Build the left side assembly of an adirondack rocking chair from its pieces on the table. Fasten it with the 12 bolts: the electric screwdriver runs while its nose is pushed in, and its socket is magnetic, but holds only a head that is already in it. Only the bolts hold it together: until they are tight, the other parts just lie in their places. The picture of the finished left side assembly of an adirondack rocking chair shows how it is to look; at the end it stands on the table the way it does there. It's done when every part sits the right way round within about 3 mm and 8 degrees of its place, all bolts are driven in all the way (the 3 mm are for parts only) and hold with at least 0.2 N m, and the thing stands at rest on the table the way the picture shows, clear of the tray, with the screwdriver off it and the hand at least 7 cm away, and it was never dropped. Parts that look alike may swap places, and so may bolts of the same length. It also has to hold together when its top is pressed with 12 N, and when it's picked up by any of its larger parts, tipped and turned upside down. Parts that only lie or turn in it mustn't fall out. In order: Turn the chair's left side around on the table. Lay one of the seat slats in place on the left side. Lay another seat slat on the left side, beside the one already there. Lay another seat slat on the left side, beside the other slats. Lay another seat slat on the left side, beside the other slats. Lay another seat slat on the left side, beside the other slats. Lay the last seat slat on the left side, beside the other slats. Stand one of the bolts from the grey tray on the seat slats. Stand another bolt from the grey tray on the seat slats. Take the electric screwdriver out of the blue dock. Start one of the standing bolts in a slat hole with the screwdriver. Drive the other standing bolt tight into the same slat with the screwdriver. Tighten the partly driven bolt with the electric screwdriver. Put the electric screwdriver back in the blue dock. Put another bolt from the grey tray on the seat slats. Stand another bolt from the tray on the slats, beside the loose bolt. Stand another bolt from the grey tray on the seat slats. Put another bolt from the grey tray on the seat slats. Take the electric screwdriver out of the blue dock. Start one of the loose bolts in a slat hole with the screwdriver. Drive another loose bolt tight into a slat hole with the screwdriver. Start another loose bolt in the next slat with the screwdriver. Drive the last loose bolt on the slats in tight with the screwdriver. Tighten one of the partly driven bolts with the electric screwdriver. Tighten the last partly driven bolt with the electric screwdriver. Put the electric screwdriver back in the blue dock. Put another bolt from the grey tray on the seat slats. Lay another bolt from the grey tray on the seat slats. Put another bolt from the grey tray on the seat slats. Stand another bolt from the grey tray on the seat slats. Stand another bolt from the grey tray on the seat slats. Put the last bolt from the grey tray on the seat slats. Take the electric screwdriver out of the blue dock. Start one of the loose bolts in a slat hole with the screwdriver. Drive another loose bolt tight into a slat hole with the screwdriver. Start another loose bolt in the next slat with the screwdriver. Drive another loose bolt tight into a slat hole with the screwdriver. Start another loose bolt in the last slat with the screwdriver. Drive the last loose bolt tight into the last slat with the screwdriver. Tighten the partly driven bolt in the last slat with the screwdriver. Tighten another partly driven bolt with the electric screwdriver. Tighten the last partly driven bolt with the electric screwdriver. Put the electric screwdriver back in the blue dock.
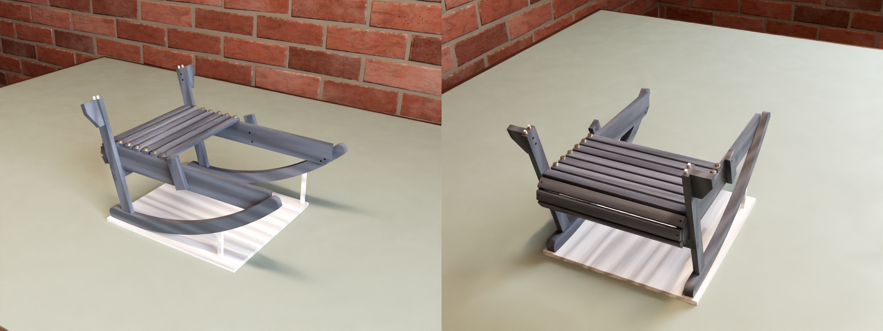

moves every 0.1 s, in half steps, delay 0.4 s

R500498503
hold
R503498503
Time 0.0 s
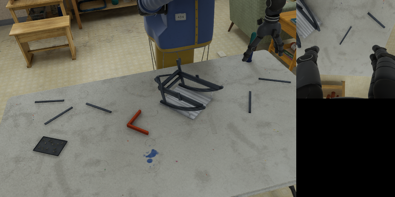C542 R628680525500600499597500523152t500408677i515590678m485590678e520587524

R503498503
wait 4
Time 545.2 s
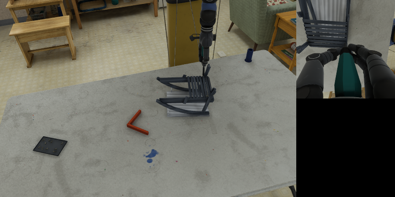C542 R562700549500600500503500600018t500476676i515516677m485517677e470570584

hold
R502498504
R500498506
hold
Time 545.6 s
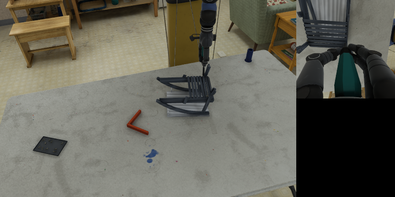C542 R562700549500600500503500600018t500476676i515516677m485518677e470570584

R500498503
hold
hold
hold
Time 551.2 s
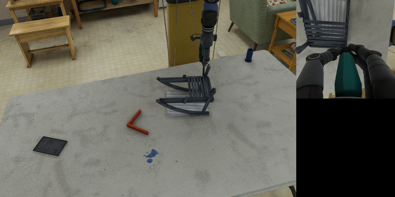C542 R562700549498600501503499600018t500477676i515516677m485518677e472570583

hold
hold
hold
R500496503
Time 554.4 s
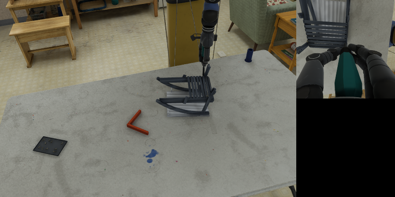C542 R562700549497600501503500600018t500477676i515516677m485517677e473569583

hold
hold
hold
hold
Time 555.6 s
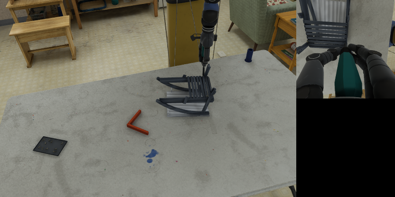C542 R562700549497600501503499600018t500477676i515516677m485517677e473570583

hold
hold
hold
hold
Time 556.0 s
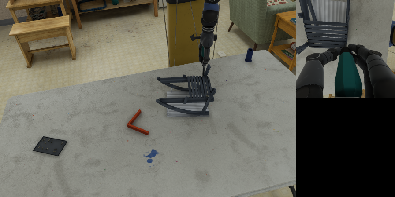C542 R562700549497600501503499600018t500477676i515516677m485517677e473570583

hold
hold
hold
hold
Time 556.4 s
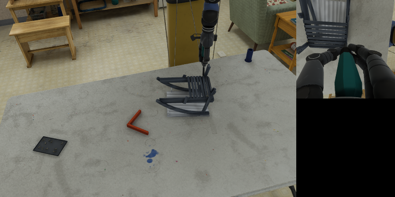C542 R562700549497600501503499600018t500477676i515516677m485517677e473570583

hold
hold
hold
hold
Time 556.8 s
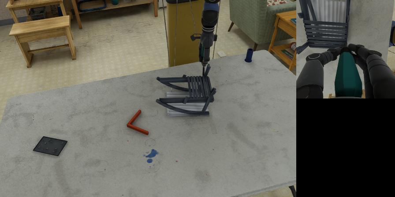C542 R562700549497600501503499600018t500477676i515516677m485517677e473570583

hold
hold
hold
hold
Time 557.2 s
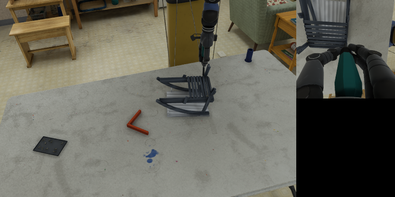C542 R562700549497600501503499600018t500477676i515516677m485517677e473570583

hold
hold
hold
hold
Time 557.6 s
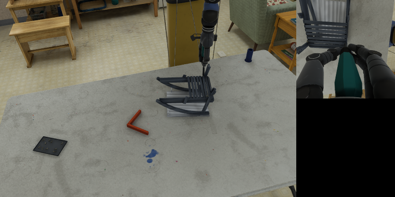C542 R562700549497600501503499600018t500477676i515516677m485517677e473570583

hold
hold
hold
hold
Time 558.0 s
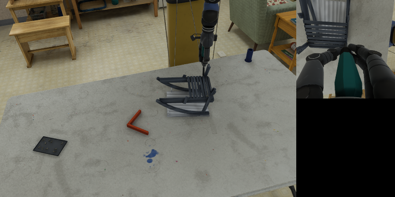C542 R562700549497600501503499600018t500477676i515516677m485517677e473570583

hold
hold
hold
hold
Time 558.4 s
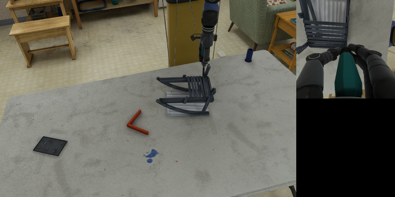C542 R562700549497600501503499600018t500477676i515516677m485517677e473570583

hold
hold
hold
hold
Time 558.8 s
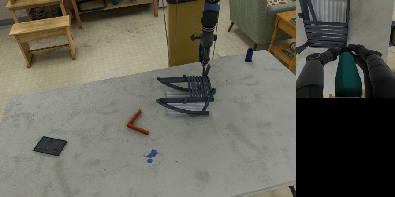C542 R562700549497600501503499600018t500477676i515516677m485517677e473570583

Rm500483494
hold
hold
hold
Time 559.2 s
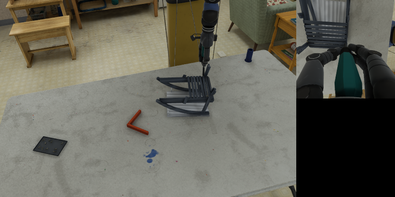C542 R562700549497600501503499600018t500477676i515516677m485517677e473570583

hold
R503500503500500503500
R503502503
R503502503500500503500
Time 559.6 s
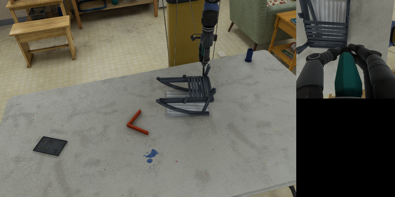C542 R562700549497600501503499600018t500477676i515516677m485518677e473570583

R503502503500500503500i500483493
R503502503
R503502503500500503500
hold
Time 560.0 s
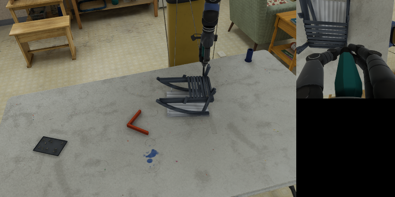C542 R562700549496600501503499600018t500477676i515516677m485518677e474570582

R500502503
hold
R500504503
hold
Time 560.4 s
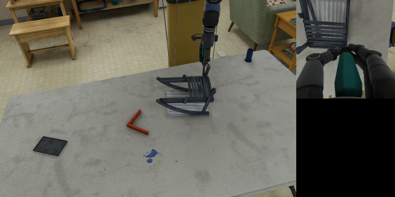C542 R562701549495600501503499600018t500477676i515516677m485517677e475570582

hold
hold
hold
hold
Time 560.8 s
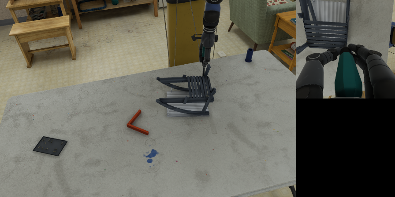C542 R562701549495600501503499600017t500477676i515515677m485518677e475570582

R500504503
hold
R500504503
hold
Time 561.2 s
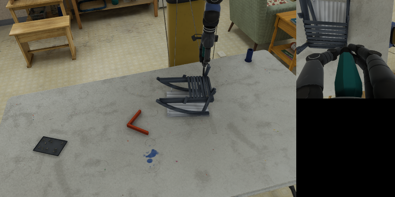C542 R562701549495600501503499600017t500477676i515515677m485517677e475570582

R500504503
hold
hold
R500504503
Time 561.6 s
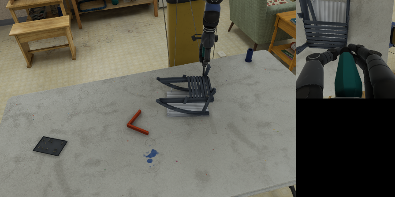C542 R562701549495600501503499600017t500477676i515515677m485518677e475570582

hold
hold
R500506503
hold
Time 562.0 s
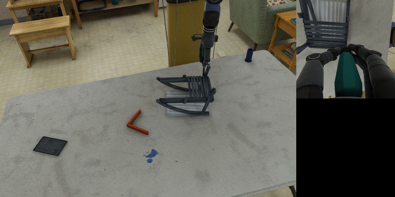C542 R562701549495600501503499600017t500477676i515515677m485518677e475570582

hold
R501496501
hold
hold
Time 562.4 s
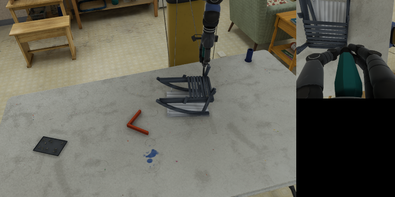C542 R562701549495600501503499600017t500477676i515515677m485518677e475570582

hold
hold
hold
hold
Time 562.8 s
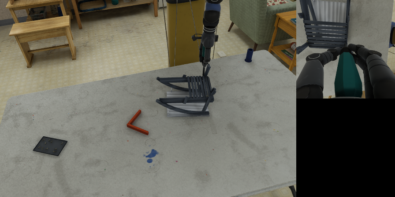C542 R562701549495600501503499600018t500477676i515515677m485518677e475570582

hold
hold
R500500503
R500496503
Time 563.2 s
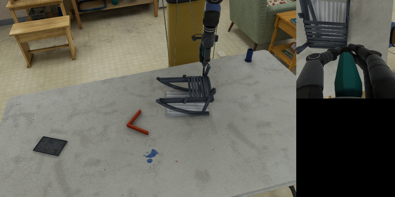C542 R562701549495600501503499600018t500477676i515515677m485518677e475570582

R500492503
hold
R501494501
hold
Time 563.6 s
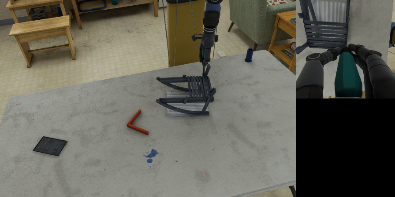C542 R562701549495600501503499600018t500477676i515515677m485518677e475570582

hold
hold
hold
hold
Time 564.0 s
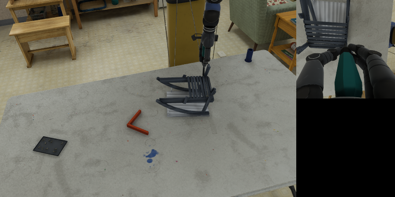C542 R562700549495600501503499600018t500477676i515515677m485518678e475569582

Rm500483493
hold
hold
hold
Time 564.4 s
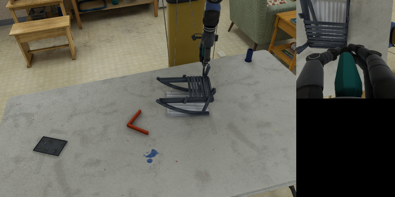C542 R562700549495600501503499600018t500477676i515516677m485518678e475569582

hold
hold
hold
hold
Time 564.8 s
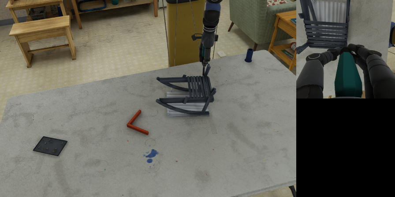C542 R562700549495600501503499600018t500477676i515516677m485518678e475569582

hold
hold
hold
hold
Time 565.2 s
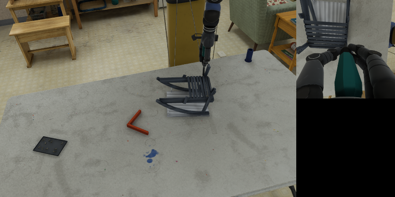C542 R562700549495600501503499600018t500477676i515516677m485518678e475569582

hold
hold
hold
hold
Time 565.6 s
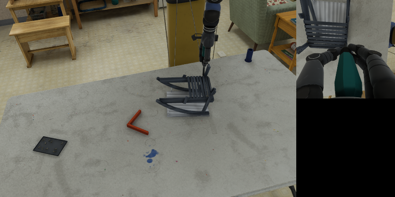C542 R562700549495600501503499600018t500477676i515516677m485518678e475569582

hold
hold
hold
hold
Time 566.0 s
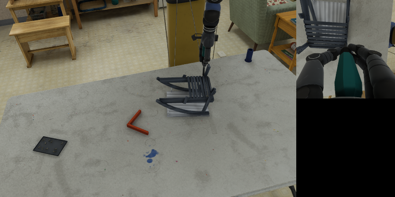C542 R562700549495600501503499600018t500477676i515516677m485518678e475569582

hold
hold
hold
hold
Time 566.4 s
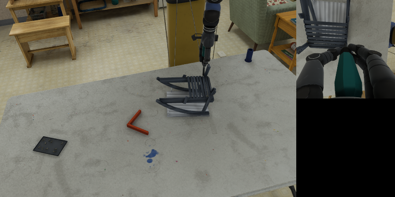C542 R562700549495600501503499600018t500477676i515516677m485518678e475569582

hold
hold
hold
R500496503
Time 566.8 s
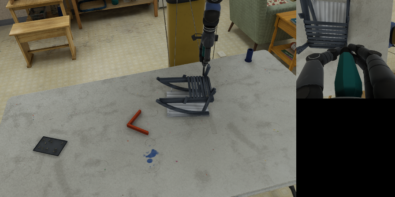C542 R562700549495600501503499600018t500477676i515516677m485518678e475569582

R500498503
R497496503
hold
R500498503
